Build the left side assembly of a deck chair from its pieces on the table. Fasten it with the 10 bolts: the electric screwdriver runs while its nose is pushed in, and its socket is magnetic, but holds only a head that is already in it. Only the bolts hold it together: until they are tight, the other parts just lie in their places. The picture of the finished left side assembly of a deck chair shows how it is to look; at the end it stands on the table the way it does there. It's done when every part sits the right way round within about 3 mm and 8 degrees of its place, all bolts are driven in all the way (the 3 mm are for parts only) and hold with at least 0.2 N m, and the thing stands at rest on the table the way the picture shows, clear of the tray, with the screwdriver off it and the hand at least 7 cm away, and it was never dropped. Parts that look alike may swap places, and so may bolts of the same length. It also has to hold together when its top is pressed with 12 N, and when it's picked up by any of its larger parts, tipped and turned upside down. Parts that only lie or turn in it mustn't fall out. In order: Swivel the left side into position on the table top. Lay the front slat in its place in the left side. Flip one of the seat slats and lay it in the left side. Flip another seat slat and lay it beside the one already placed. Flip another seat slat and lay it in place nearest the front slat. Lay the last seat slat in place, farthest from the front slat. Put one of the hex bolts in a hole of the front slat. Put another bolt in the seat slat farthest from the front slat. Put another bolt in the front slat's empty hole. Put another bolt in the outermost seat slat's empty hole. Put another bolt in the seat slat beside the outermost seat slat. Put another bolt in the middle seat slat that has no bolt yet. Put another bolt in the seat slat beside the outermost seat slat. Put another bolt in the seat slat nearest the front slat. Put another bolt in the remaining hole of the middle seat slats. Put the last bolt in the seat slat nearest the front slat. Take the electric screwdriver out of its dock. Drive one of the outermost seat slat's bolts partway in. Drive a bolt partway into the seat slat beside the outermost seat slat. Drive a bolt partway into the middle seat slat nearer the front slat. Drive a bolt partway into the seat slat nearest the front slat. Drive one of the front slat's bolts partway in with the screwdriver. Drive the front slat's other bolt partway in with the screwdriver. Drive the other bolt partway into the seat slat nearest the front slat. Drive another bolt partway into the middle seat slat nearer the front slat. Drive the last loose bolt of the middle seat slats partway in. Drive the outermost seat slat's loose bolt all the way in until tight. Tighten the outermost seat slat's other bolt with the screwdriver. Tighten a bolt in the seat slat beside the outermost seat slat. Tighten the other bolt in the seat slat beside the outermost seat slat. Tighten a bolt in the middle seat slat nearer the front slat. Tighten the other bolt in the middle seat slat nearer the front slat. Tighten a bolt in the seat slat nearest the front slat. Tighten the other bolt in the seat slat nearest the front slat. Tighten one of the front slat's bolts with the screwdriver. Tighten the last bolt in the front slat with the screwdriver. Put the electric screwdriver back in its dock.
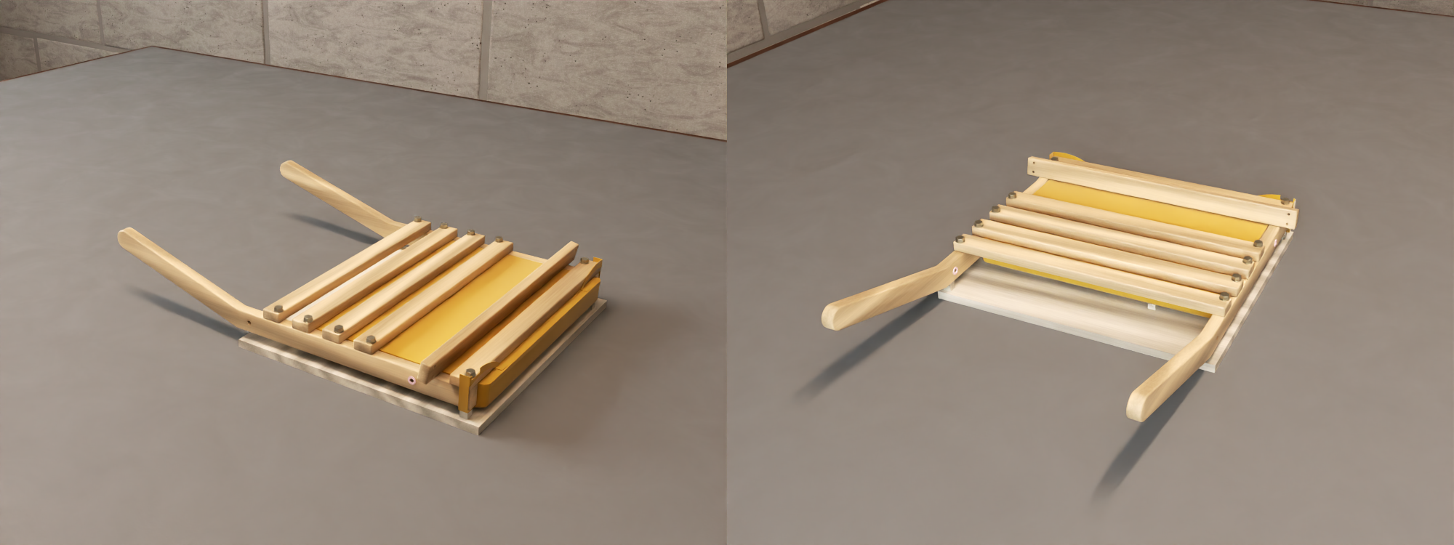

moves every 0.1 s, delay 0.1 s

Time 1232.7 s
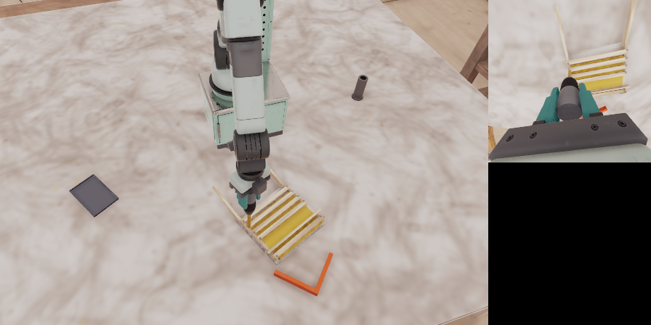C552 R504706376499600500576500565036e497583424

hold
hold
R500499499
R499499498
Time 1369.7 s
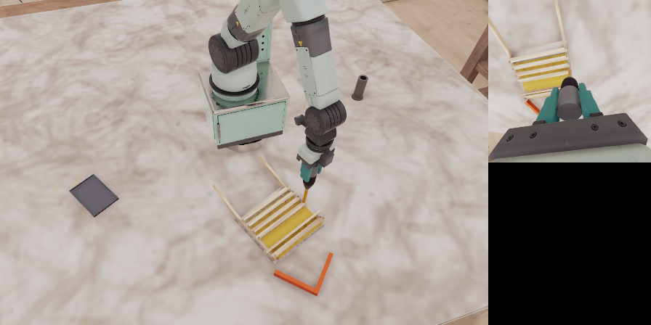C552 R547706398499600501578500563036e522581436

hold
R501499501
R502500502
R503504502
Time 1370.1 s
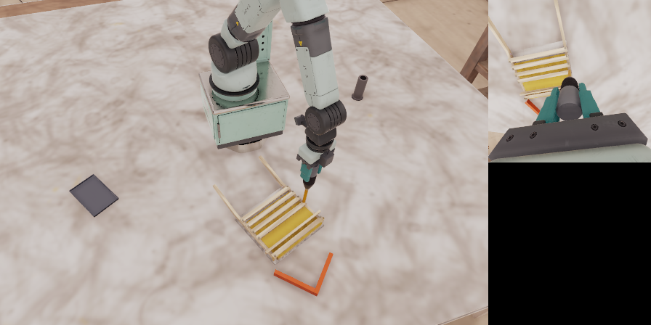C552 R548706399499600501578500563036e522581437

R502506502
R500501500
R499496499
hold
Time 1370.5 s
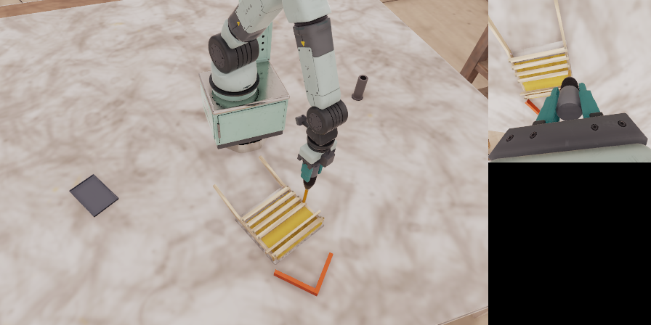C552 R548707399498600500578501563036e522581437

R499498500
hold
hold
hold
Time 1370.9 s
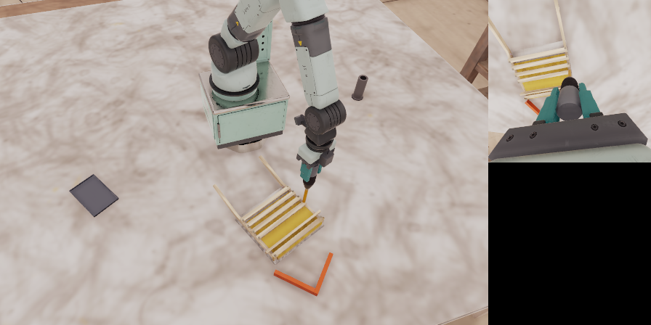C552 R547706399500600501578500563036e521581436

hold
hold
hold
R501499500
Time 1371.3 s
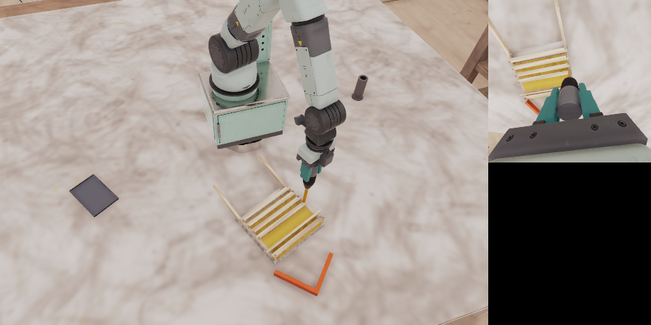C552 R547706399500600501578500563036e521581436

R501499501
R502502502
R503506503
R502504502
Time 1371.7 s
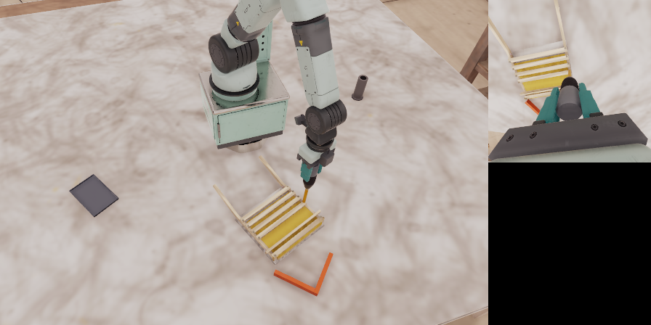C552 R548707399499600500578501563036e523581437

R499497499
R498496498
hold
hold
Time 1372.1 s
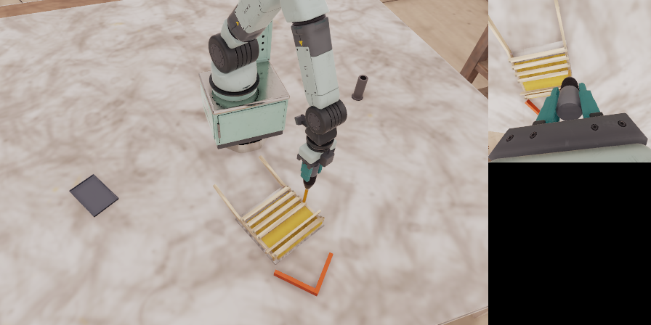C552 R548706399500600501578500563036e521581436

hold
hold
hold
hold
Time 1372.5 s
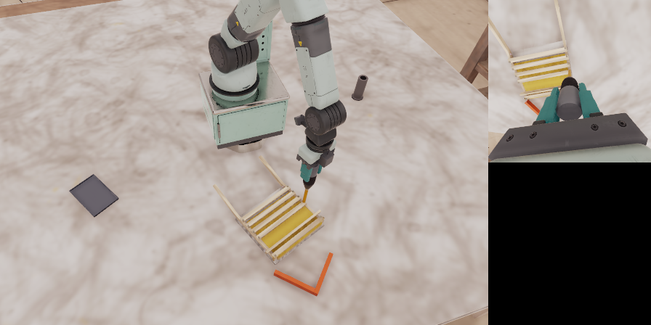C552 R548706398500600501578500563036e521581436

hold
hold
R501499501
R502500502
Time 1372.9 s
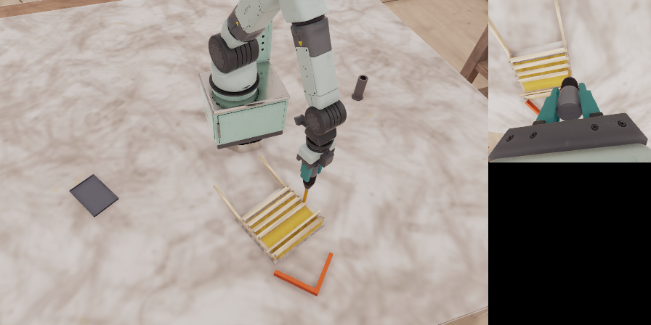C552 R548706398500600501578500563036e521581436

R503504503
R502506502
R500501500
R498497499
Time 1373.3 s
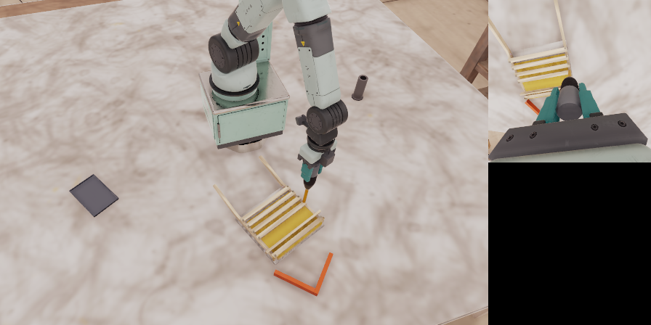C552 R548707399498600500578501563036e523581437

R499498499
hold
R500499500
hold
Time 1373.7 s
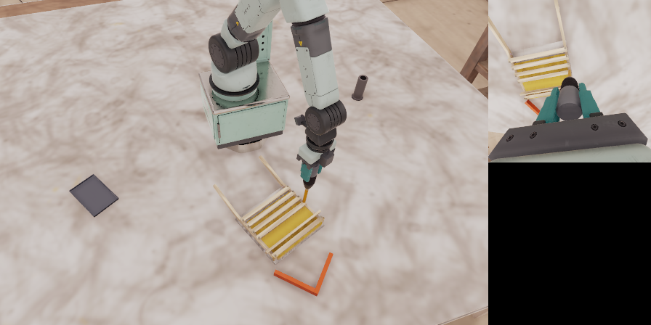C552 R548707399499600501578500563036e522581436

hold
hold
hold
hold
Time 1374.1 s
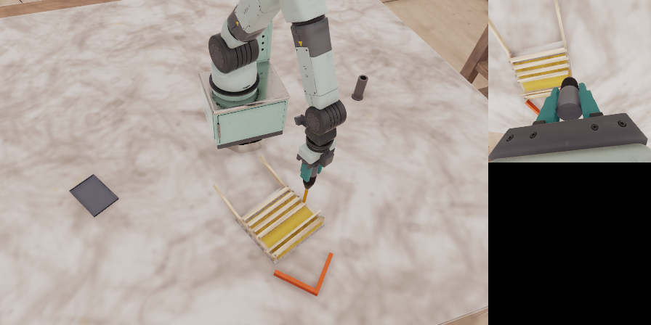C552 R548706399500600501578500563036e521581436

hold
R501500500
R502503501
R503506502
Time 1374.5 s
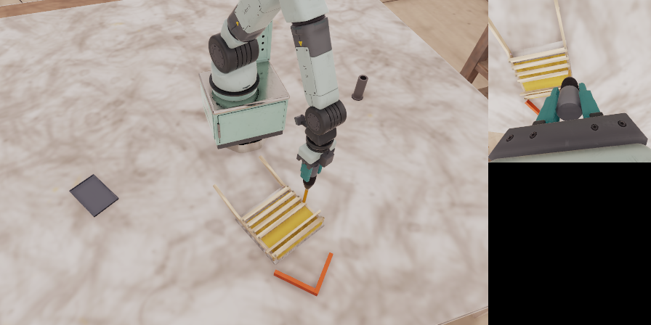C552 R548707399499600501578500563036e522581436

R501503501
R499497499
R499496499
hold
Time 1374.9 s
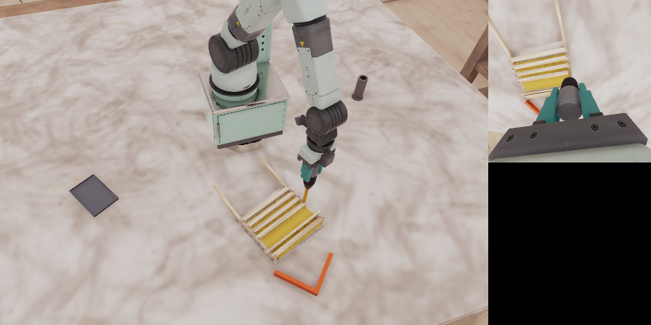C552 R548707399499600501578500563036e522581436

R500498500
hold
hold
hold
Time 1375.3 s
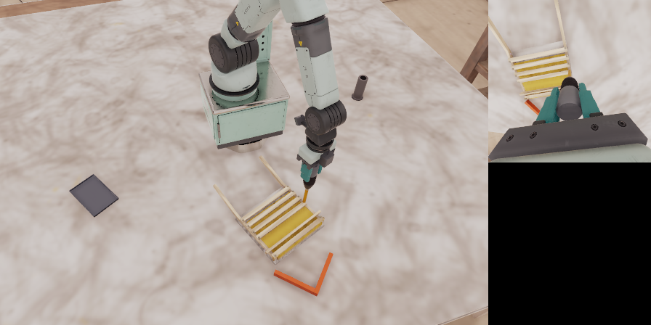C552 R548706398500600501578500563036e521581436

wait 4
R502501501
R503506502
R502505502
R499498500
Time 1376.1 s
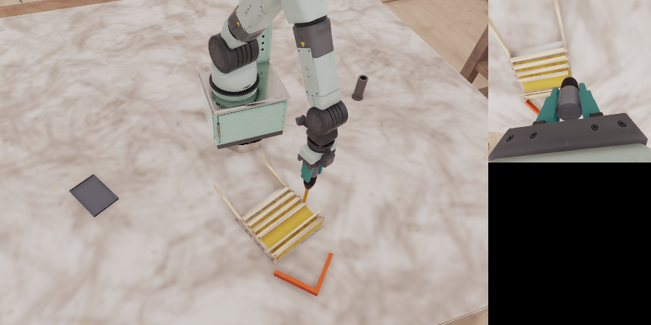C552 R548707399498600500578501563036e523581436

R498496499
hold
hold
hold
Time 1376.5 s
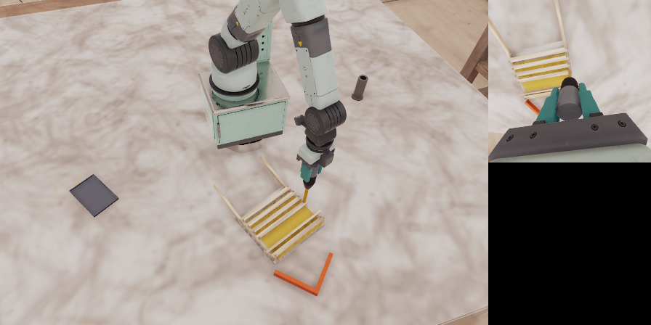C552 R548707398500600501578500563036e521581436

hold
hold
hold
hold
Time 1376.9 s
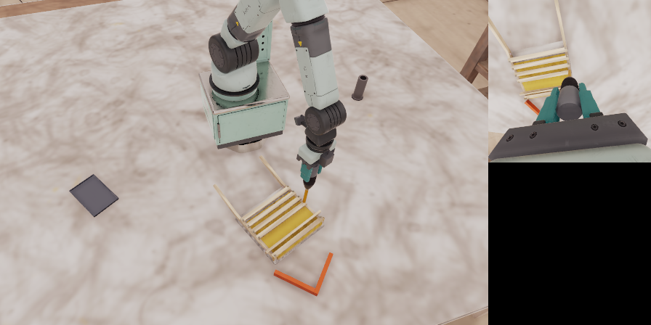C552 R548706398500600501578500563036e521581436

hold
R501499501
R502501502
R503504502
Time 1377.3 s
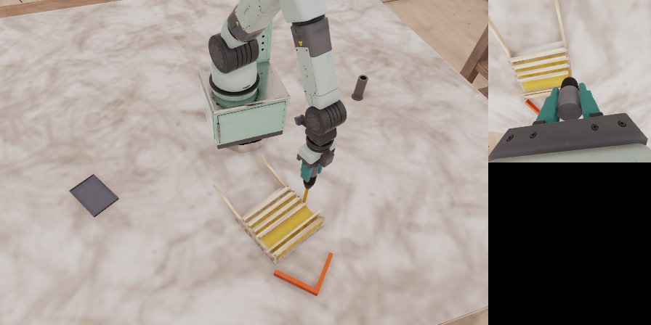C552 R548706399499600500578500563036e522581437

R503505502
R500500500
R498497499
hold
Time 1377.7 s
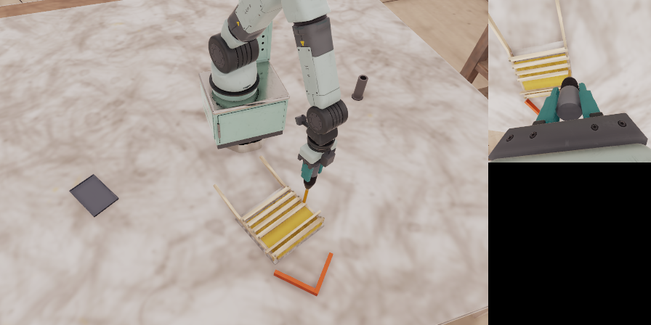C552 R548707399499600501578500563036e522581436

R500498500
hold
hold
hold
